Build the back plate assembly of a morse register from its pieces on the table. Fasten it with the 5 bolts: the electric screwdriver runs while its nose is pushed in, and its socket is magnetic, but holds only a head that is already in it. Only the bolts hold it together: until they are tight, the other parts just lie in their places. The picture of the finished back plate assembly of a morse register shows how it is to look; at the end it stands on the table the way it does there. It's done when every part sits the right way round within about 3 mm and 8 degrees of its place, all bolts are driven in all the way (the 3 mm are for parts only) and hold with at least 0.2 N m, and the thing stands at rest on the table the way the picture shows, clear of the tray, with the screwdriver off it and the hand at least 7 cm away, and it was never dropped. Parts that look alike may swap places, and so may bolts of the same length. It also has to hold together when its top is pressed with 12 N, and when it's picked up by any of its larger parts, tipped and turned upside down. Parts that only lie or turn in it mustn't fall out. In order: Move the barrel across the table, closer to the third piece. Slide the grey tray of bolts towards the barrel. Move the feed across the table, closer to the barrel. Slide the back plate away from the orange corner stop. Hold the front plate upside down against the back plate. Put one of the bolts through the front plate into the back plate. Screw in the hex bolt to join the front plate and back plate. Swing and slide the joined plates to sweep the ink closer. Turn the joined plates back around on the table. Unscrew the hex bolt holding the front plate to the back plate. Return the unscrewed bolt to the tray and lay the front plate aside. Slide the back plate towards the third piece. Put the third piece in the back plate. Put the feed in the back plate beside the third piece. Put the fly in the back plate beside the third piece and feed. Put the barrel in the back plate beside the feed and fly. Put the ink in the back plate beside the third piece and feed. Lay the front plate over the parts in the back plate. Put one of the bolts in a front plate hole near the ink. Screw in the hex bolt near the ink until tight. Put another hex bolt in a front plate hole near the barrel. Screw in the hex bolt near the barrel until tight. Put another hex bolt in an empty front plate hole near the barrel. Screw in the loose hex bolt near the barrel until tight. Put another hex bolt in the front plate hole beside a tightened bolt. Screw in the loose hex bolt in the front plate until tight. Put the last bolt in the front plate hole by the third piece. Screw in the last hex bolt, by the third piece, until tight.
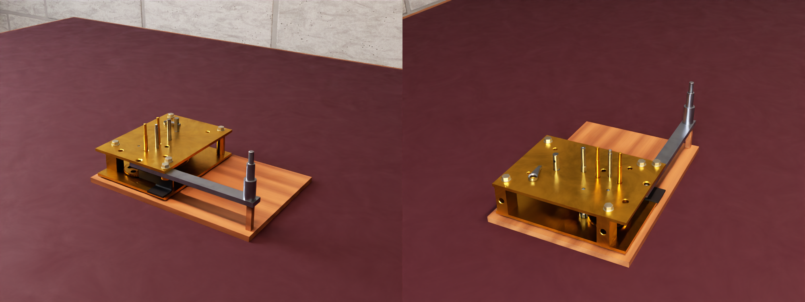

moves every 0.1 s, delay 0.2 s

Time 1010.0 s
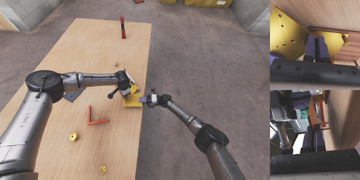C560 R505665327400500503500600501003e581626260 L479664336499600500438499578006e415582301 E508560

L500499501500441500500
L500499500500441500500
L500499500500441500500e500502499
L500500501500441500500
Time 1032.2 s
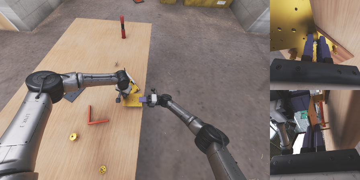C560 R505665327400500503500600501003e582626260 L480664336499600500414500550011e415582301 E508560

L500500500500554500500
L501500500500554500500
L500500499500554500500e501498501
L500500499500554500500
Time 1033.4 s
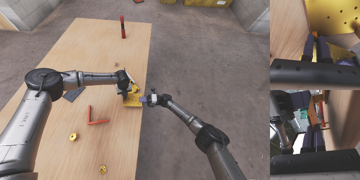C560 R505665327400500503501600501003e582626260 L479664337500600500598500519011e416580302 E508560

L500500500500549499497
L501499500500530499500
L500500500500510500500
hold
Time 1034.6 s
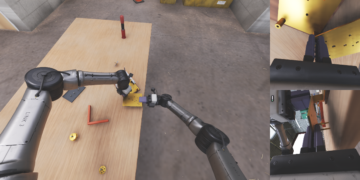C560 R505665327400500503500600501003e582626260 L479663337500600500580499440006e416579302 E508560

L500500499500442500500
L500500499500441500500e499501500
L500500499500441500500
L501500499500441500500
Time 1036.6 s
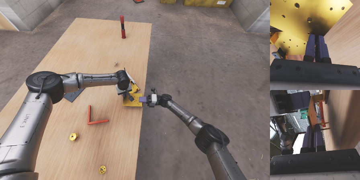C560 R505665327400500503500600501003e582626260 L480664337499600499411499454006e414583301 E508560

L499500501500446500506
L499500501500467500500
hold
hold
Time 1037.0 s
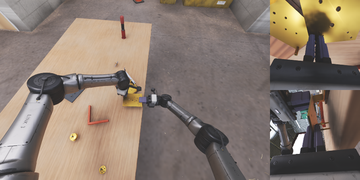C560 R505666327400500503500600501003e581626260 L480664337500600499475499403006e414585300 E508560

hold
hold
L500500500500506500500
L500500500500526500500
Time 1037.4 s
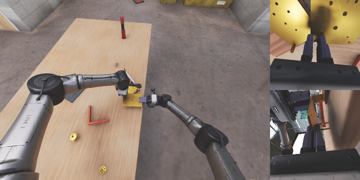C560 R505666327400500503500600501003e581626260 L480664338500600499485499401012e414586300 E508560

L500500500500547500500e501496502
L500500500500557500500
L501499500500559500500
L500500499500559500500e502495501
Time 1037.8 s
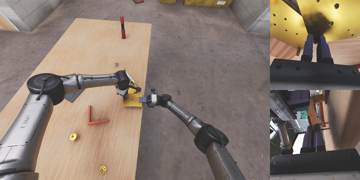C560 R505665327400500503500600501003e582626260 L480664337500600499451499413012e414585300 E508560

L500501500500559500500
L500500501500559500500
L500500500500559500500e501497501
L500499500500559500500
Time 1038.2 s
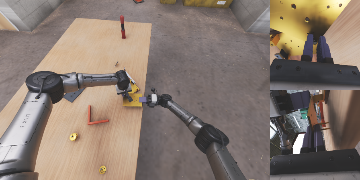C560 R505665327400501503501600501003e582626260 L480664337500600500402499482012e414583301 E508560

L501499500500559500500
L501500500500559500500e502497501
L500501499500559500500
L500500500500559500500
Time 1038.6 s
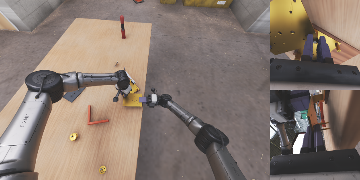C560 R505665327400500503500600501003e582626260 L480663337500600500423500564012e415582301 E508560

L500500500500559500500e502497501
L500500500500558500500
L500500500500559500500
L500500500500559500500e501497501
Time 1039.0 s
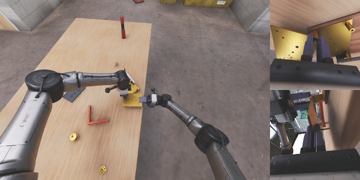C560 R505665327400500503500600501003e582626260 L479664336500600500500500600012e415581301 E508560

L500499500501559500500
L500499500501559500500
L499500500500559500500e501498500
L500500500500558500500
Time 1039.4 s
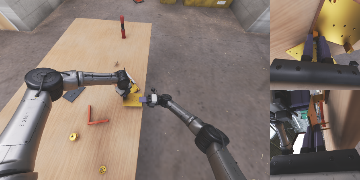C560 R505665327400500503500600501003e582626260 L479663337500600501576499565012e415580302 E508560

L501500501500558500500
L500501500500559500500e501499501
L500500500500554500497
L500499500500533500505
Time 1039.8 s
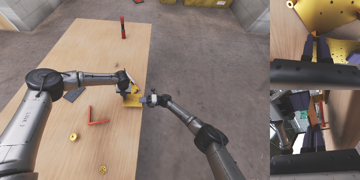C560 R505666327400500503500600501003e581626260 L479664337500600500599500484012e416581302 E508560

hold
hold
L499500500500500500505
L500500500500500500505
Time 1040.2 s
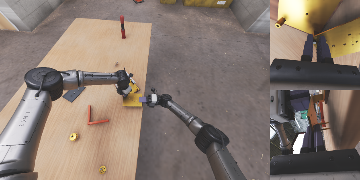C560 R505665327400500503500600501003e582626260 L479663337501600500578499437011e416579302 E508560

hold
hold
hold
hold
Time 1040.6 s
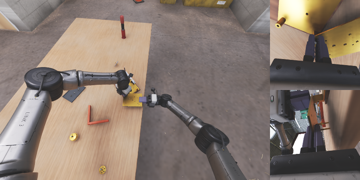C560 R505665327400500503500600501003e582626260 L479663337500600500578499437006e416579302 E508560

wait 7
L500500500500487500500
L500501500500464500500e501499500
L500501500500447500500
L500500500500442500500
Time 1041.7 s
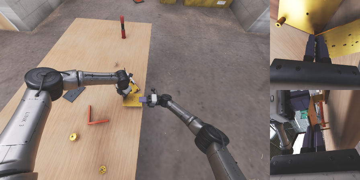C560 R505665327400500503500600501003e582626260 L479663337500600500582500443006e416579302 E508560

L500500500500441500500e499501500
L500500500500441500500
L500501500500441500500
L500501500500441500500e500501500
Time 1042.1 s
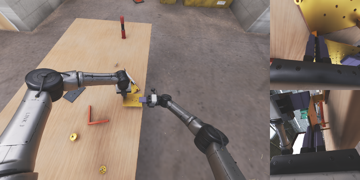C560 R505666327400500503500600501003e581626260 L479664337500600500598500521006e415580302 E508560

L501501500500441500500
L501501500500441500500
L501501500500441500500e500502500
L501501500500442500500
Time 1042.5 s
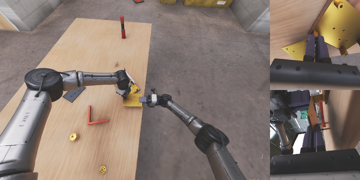C560 R505665327400500503500600501003e582626260 L479663336500600500546500589006e415580302 E508560

L501501500500441500500
L501501500500441500500e500502499
L501501500500441500500
L501501501500441500500e500501500
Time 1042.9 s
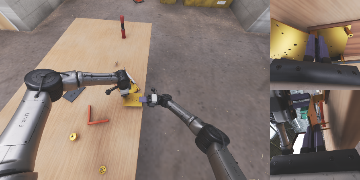C560 R505664327400500503500600501003e582626260 L479663336499600500462500593006e415581301 E508560

L501501501501441500500
L500501501501441500500
L500500501501441499500e499502499
L500500501500441499500
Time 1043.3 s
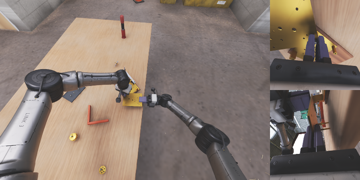C560 R505664327400500503500600501003e582626260 L480662336499600500405499530006e415581301 E508560

L500500501500441500500
L500500501500441500500e500503500
L500500501500441500500
L500500501500441500500
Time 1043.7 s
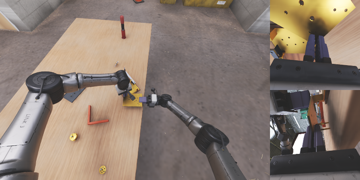C560 R505665327400500503500600501003e582626260 L480664337500600499415499447006e414584301 E508560

L500500500501454500514e499502499
L500500500501478500506
L500500501500494500500
hold
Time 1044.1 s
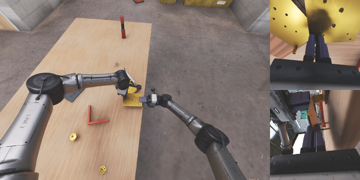C560 R505665327400500503500600501003e582626260 L480664337500600499480499402006e414585300 E508560

hold
hold
L500500499500514500500
L500500499500537500500
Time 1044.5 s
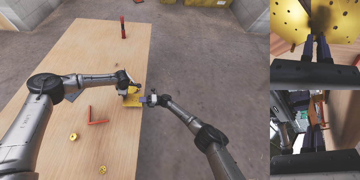C560 R505666327400500503500600501003e581626260 L480664338500600499485499401012e414585300 E508560

L500500499500553500500e501496501
L500500500500558500500
L501499501500559500500
L500500500500559500500e502496502
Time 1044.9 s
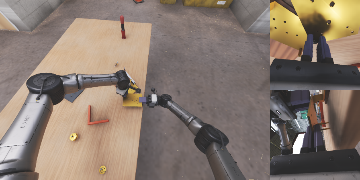C560 R505666327400500503500600501003e581626260 L480664337500600499443499418012e414585301 E508560

L500500500500559500500
L500500500500558500500
L500499501500559500500e501496501
L499500501500559500500
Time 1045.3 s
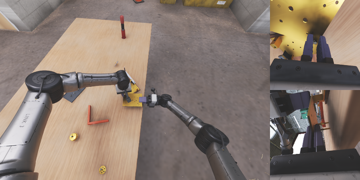C560 R505665327400500503500600501003e582626260 L480663337499600500400499491012e414582301 E508560

L500500501500559500500
L500501499500559500500e502497501
L500500499500559500500
L500499500500559500500
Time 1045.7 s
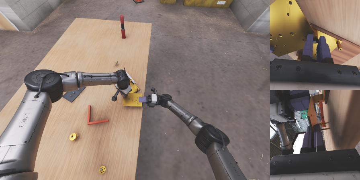C560 R505665327400500503500600501003e582626260 L480663337500600500429500570012e414582301 E508560

L500500500500559500500e502498501
L501501500500559500500
L501500501500559500500
L500500500500559500500e501497501
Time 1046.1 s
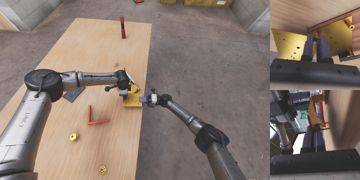C560 R505665327400500503500600501003e582626260 L479663336500600500508500600012e415581301 E508560

L499499500501559500500
L500499500500559500500
L500500500500559500500e501498500
L500501500500559500500
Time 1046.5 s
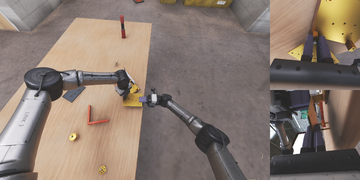C560 R505664327400500503500600501003e582626260 L479663337500600501582500558012e415579302 E508560

L500500500500558500500
L500501499500559500500e501498501
L500500500500546500497
L500499500500523500505
